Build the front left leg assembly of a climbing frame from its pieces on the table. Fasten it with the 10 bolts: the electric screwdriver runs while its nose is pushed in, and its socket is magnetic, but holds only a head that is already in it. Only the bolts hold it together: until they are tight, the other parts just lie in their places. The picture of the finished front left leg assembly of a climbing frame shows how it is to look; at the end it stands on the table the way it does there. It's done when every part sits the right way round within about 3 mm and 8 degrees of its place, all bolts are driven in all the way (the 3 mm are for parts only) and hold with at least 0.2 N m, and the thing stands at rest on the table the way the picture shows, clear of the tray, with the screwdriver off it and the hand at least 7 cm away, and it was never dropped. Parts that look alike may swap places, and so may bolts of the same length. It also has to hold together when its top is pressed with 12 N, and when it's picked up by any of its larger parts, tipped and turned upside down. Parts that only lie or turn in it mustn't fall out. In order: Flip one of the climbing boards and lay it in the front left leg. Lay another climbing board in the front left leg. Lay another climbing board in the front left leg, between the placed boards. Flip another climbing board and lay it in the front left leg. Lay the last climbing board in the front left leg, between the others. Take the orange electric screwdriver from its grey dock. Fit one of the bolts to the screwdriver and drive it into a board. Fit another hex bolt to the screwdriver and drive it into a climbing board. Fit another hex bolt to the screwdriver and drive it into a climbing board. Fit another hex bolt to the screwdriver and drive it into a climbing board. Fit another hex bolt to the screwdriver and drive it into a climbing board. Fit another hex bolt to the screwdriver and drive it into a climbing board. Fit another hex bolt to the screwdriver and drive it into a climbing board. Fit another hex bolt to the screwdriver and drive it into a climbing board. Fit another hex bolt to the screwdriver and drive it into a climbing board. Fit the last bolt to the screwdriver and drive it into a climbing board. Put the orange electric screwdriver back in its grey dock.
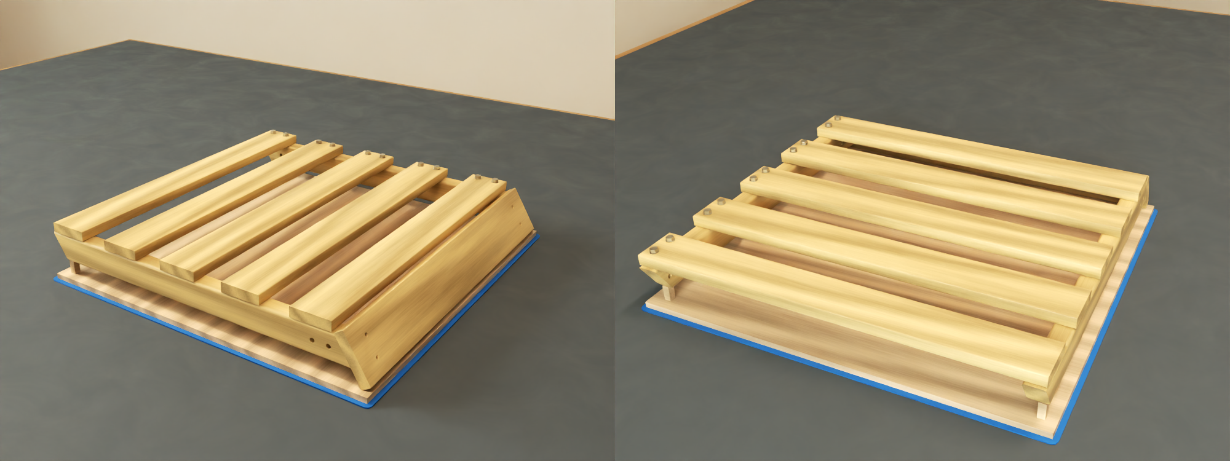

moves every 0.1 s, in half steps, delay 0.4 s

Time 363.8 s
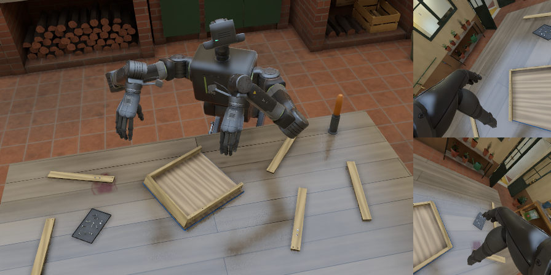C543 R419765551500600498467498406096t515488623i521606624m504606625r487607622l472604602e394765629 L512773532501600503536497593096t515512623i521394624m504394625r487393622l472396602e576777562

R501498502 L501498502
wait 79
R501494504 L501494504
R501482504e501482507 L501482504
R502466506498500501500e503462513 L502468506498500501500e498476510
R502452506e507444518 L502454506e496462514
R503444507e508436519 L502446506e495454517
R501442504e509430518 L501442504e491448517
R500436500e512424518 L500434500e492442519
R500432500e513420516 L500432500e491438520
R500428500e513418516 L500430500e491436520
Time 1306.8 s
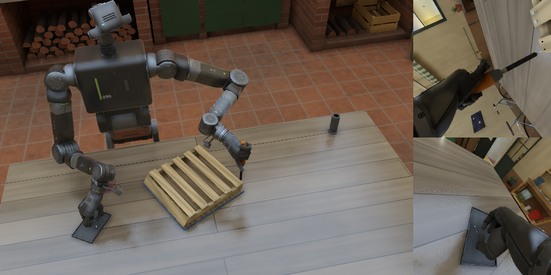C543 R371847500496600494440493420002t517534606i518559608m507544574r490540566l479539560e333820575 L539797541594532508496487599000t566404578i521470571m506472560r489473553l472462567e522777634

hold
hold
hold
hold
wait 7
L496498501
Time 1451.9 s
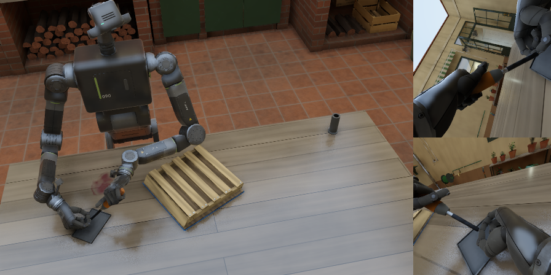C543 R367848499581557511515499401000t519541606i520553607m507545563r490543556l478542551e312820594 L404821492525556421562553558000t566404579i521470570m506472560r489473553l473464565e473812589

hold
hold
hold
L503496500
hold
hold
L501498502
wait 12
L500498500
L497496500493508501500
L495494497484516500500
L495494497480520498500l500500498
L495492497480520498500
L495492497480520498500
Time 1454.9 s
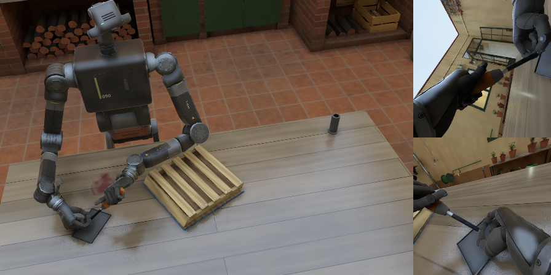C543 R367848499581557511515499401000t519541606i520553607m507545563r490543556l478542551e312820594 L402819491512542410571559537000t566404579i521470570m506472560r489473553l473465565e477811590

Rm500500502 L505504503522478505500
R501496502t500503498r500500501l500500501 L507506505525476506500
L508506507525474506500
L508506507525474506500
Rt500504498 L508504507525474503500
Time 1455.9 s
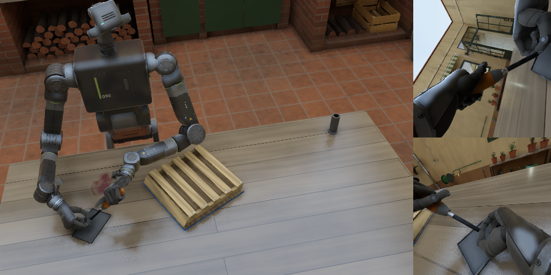C543 R367847499581557511515499401000t518540606i519553607m507544567r490542559l478541554e312820595 L403821492523555419563554555000t566404579i521470570m506472560r489473553l473465565e472814591

L505504509524476504500l500500498
Rm500501499l500500499 L504502512524474504500
L504502512525474506500
L503502510522474505500
L502500506515482503500
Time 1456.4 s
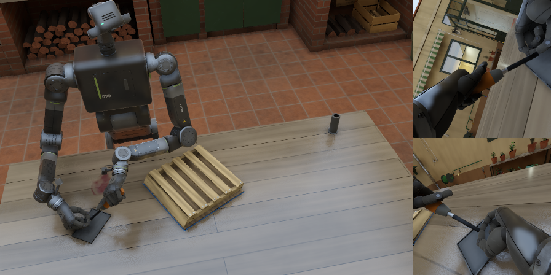C543 R366847499581557511515499401000t518541606i520553608m507544564r490543557l478541552e312820595 L405824495536571440547542577000t566404579i521470570m506472560r489473553l473465565e462815589

hold
Rr499500499 L501498502
hold
Le396532588
hold
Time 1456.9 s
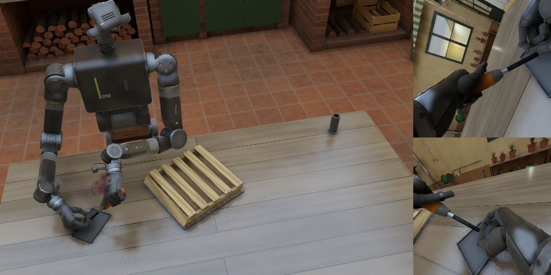C543 R366847499581557511514499401000t518541606i520553607m507545563r490543556l478541551e312820595 L407826499544582462529527592000t566404579i521470570m506472560r489473553l473465564e451816588

Ll500500498
hold
hold
hold
hold
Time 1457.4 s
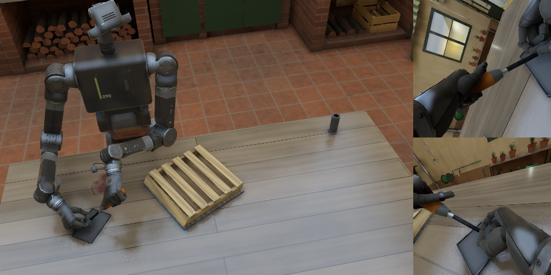C543 R366848499581557511515499401000t518541606i520553607m507545563r489543556l478541551e312819594 L407827499544582464529525592000t565404579i521470571m506472560r489473553l473465564e438820598

Rt502506496
hold
hold
hold
hold
hold
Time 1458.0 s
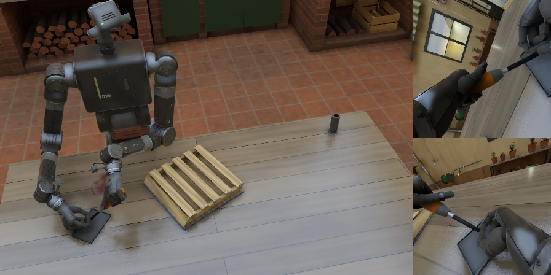C543 R367847499581557511515499401000t518541606i520553607m507545563r489543556l478541551e312820595 L407826499544582463529526592000t565404579i521470571m506472560r489473553l473465564e439820598

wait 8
L502498499e508500494
hold
L503496500e516498487
R503500500t501504498i500497499 Le519496485
Rt500501500i500499500 L503494500
Rt500499500i500501500 L508490501e520494484
Rt500498500i500502500 L518480503e534492478
Rt500497500i500503500 L533468507502498499500e552488472
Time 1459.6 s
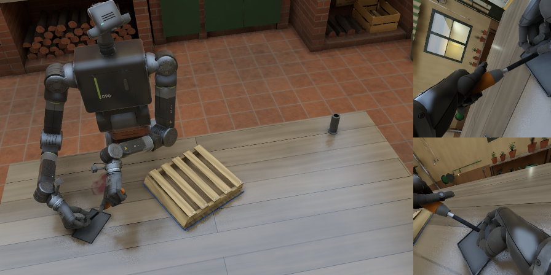C543 R367847499581557511515499401000t518541606i520553607m507545563r489543556l478541551e312820595 L407826499544582463529526592000t565404579i521470571m506472560r489473553l473465564e440820597

Rt500497500i500503500 L551454516503496495500e550490476
Rt499496500i499504500m500499504r500499502l500499501 L570442523507492489500
Rm500499506r500498506l501498505 L583436531507490484500
Ri499502500m500500506r500500505l500499504 L592436532509488480500
Rt500499500i499501500m500500506r500499503l501499503 L599434531508488478500
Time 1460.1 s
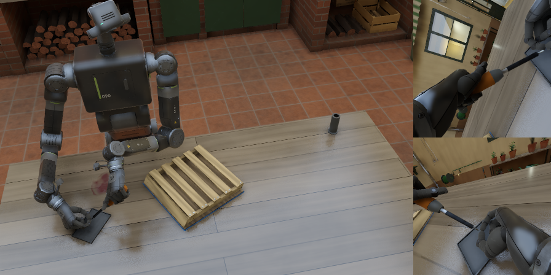C543 R367848499581557511515499401000t518538606i520556608m507545563r489543556l478541551e312820594 L412822500546581463529526592000t565404579i521470571m506472560r489473553l473465564e448818592

R501496502m500499505r500500502l500500502 L601438524509488480500e549482481
R501492502 L608450513509488480500
R501482502r500501503l500500502 L612462502509488480500
R500470500m499500501r500500502 L616472497509488480500e550488501
R500464500r500500502l501500502 L620476496508488478500
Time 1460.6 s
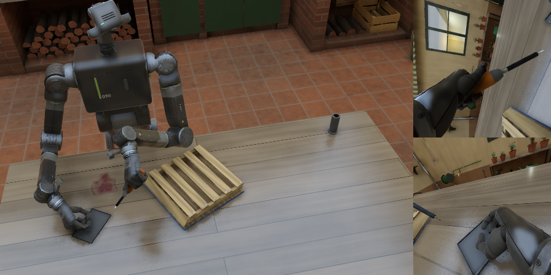C543 R367848499581557511515499401002t518535606i519559608m507544571r490541561l478540555e312820594 L434806507561574472524516596000t565404579i521470570m506472560r489473553l473465564e459816589

R501468502 L621480501509488480500
R501478502m500500501r500499501 L620480506508488481500l500500498
Rl500500501 L618482513508490481500
Rr500499501 L616484520508490481500
L615484531507490479500
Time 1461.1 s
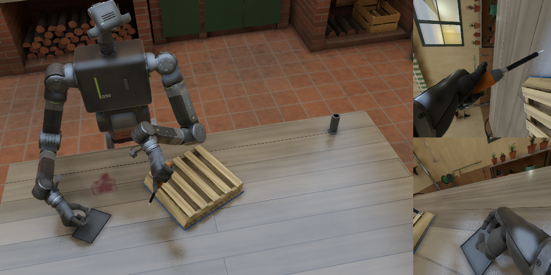C543 R367842499581557511514499401002t518535606i518560608m506543574r490541564l478539558e310819594 L464797508576563485516504599000t565404579i521470570m506472560r489473553l473465564e473811588

L609484543507490479500
L602482554508490481500e572472561
L598484562506490482500
L598488565506490482500
L599498566506492485500
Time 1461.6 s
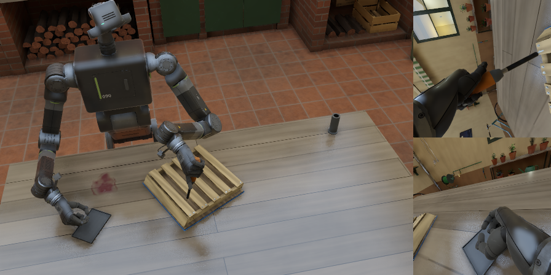C543 R367840499581557511515499401002t518535606i518560608m506543574r490540566l478539559e310819594 L494793513587549496507496600000t565404579i521470570m506472560r489473553l473466564e491806595

L601504565505494491500
L592510557503494495500
L573518544502496496500e537454575
R497498500 L548526525500498497500l500500498
L526526513
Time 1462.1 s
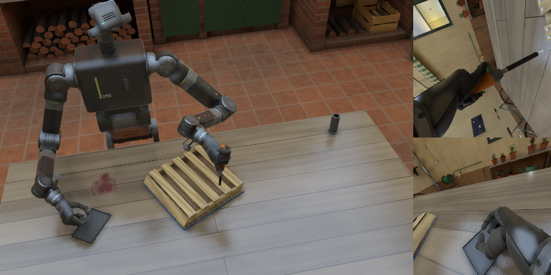C543 R367840499581557511515499401002t518535606i518560608m506543574r490540566l478539559e310819594 L521790529594535506498490599000t565404579i521470570m506472560r489473553l473466564e508798614

L508520504
R499500498
Ll500500497
hold
L497498500
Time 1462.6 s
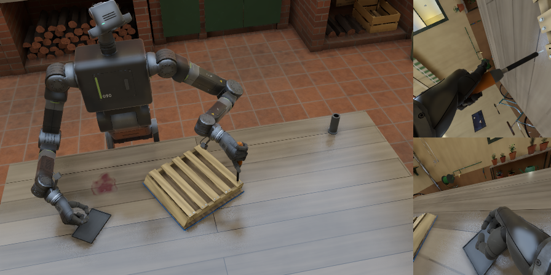C543 R367840499581557511515499401002t518535606i518560608m506543574r490540566l478539559e310819594 L536796538595532508495489599000t565404579i521470570m506472560r489473553l473466564e516789631

hold
hold
hold
hold
hold
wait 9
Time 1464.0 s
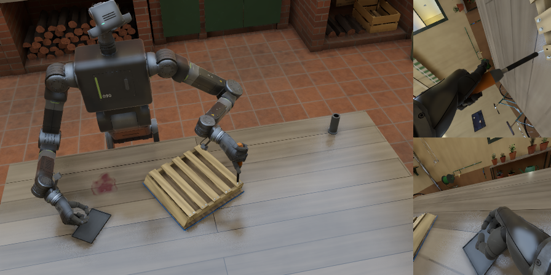C543 R367840499581557511515499401002t518535606i518560608m506543574r490540566l478539559e310819594 L536797538595532508495489599000t565404579i521470570m506472560r489473553l473466563e516789632

hold
hold
hold
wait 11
L498500501
L497502503
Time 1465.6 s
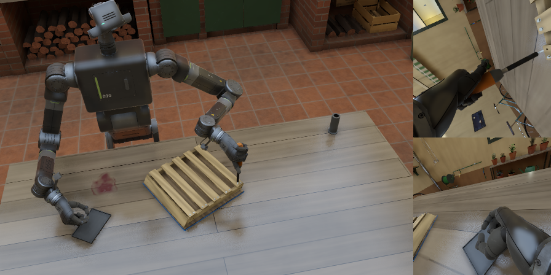C543 R367840499581557511515499401002t518535606i518560608m506543574r490540566l478539559e310819594 L536797538595532508495489599000t565404579i521470570m506472560r489473553l473466563e516789632

L498502501
L499504498
L499508498
L497508500
L497506500
L499498498
L499496498
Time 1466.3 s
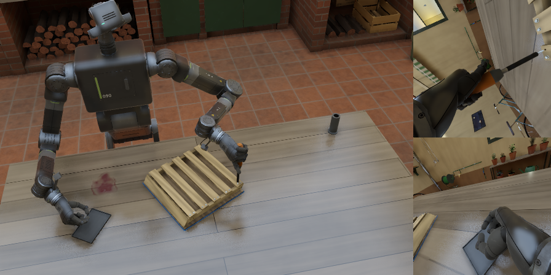C543 R367840499581557511515499401002t518535606i518560608m506543574r490540566l478539559e310819594 L536798538595532508495489599000t565404579i521470570m506472560r489473553l473466563e515789632

hold
hold
hold
hold
hold
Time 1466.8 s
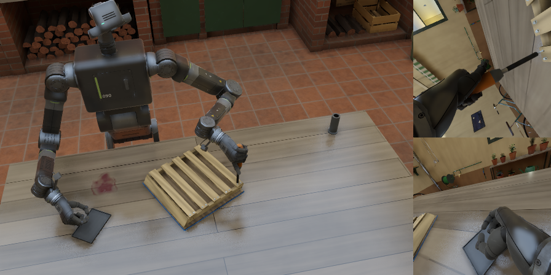C543 R367840499581557511515499401002t518535606i518560608m506543574r490540566l478539559e310819594 L536799538594532508495489599000t565404579i521470570m506472560r489473553l473466563e515790632

hold
hold
hold
hold
hold
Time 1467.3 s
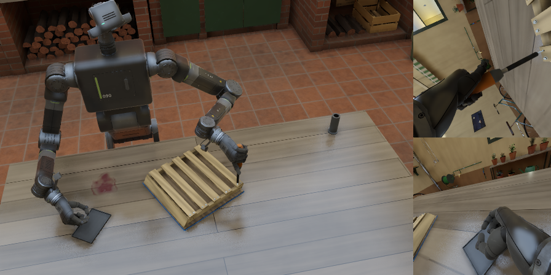C543 R367840499581557511515499401002t518535606i518560608m506543574r490540566l478539559e310819594 L536799538594532508495489599000t565404579i521470570m506472560r489473553l473466563e515790632

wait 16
L498498501
L498498504
L498500507
L500500503
L500500497
L502500493
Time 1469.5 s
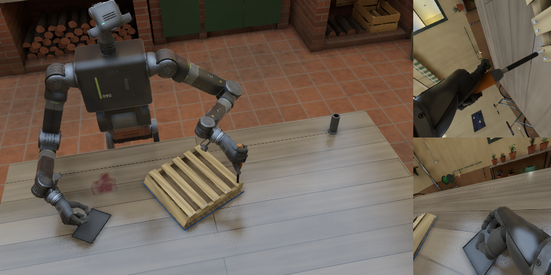C543 R367840499581557511515499401002t518535606i518560608m506543574r490540566l478539559e310819594 L536799538595532508495489599000t565404579i521470570m506472560r489473553l473466563e515790632

hold
L497498497
L494496499
L490498500
L491498502
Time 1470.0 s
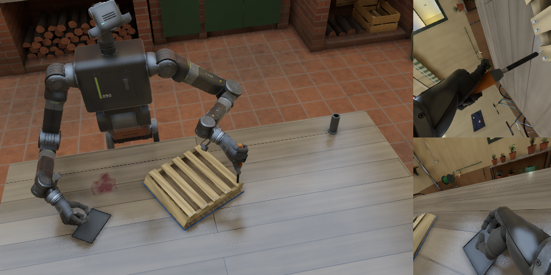C543 R367840499581557511515499401002t518535606i518560608m506543574r490540566l478539559e310819594 L536799539594532508495489599000t565404579i521470570m506472560r489473553l473466563e515790633

L497498503
L503498503
L504500502
L504500502
L502498499
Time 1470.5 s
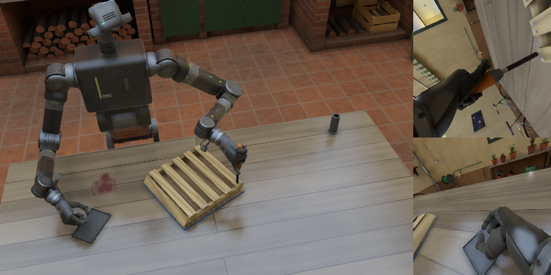C543 R367840499581557511515499401002t518535606i518560608m506543574r490540566l478539559e310819594 L535799539595532508495489599000t565404579i521470570m506472560r489473553l473466563e515790632

L499498496
L497500493
L495500494
L496500498
L497498503
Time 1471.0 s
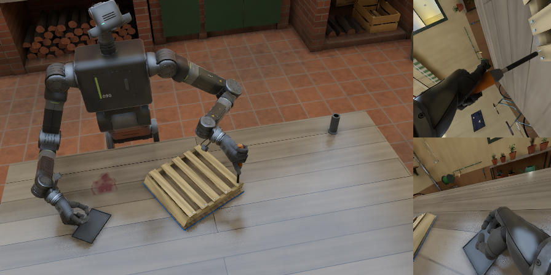C543 R367840499581557511515499401002t518535606i518560608m506543574r490540566l478539559e310819594 L536800539594532508495489599000t565404579i521470570m506472560r489473553l473466563e515790633

hold
hold
L500498500
hold
hold
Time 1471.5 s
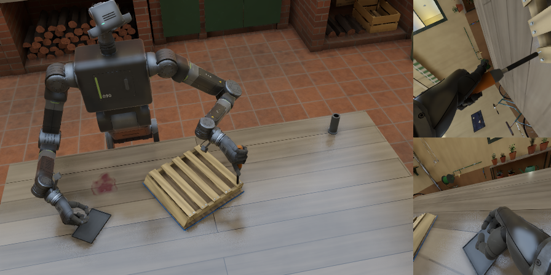C543 R367840499581557511515499401002t518535606i518560608m506543574r490540566l478539559e310819594 L535800539594532508495489599000t565404579i521470570m506472560r489473553l473466563e515790633

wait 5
L497504500
L497510500
L499516498
L499518498
hold
L498512501
L500512500
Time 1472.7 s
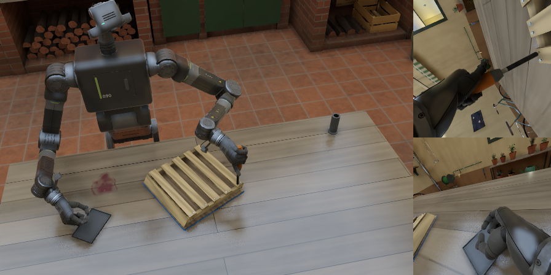C543 R367840499581557511515499401002t518535606i518560608m506543574r490540566l478539559e310819594 L536801539595532508495489599000t565404579i521470570m506472560r489473553l473466563e514791633

L500514500
L501514502
hold
L501514502
hold
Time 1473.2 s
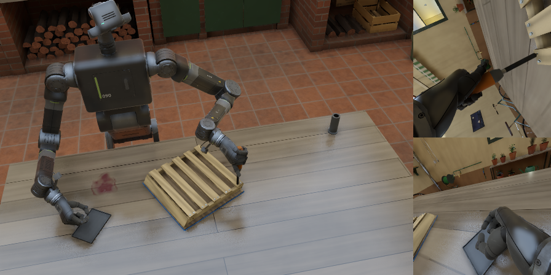C543 R367840499581557511515499401002t518535606i518560608m506543574r490540566l478539559e310819594 L536802539594532508495490599000t565404579i521470570m506472559r489473553l473466563e514791634

hold
hold
hold
hold
hold
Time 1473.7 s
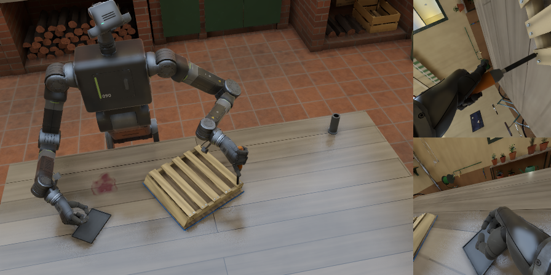C543 R367840499581557511515499401002t518535606i518560608m506543574r490540566l478539559e310819594 L536803539594533508495490599000t565404579i521470570m506472559r489473553l473466563e514791634

hold
hold
hold
hold
L500512500
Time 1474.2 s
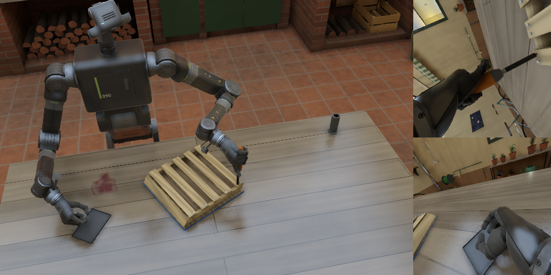C543 R367840499581557511515499401002t518535606i518560608m506543574r490540566l478539559e310819594 L536803539594533508495490599000t565404579i521470570m506472559r489473553l473466563e514791634

hold
hold
L500512500
hold
hold
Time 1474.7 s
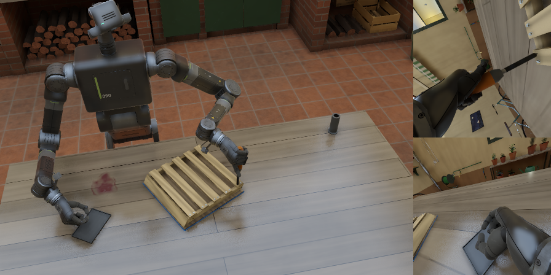C543 R367840499581557511515499401002t518535606i518560608m506543574r490540566l478539559e310819594 L536803539594533508495490599000t565404579i521470570m506472559r489473553l473466563e514791634

L501512502
hold
L500512500
L500512500
hold
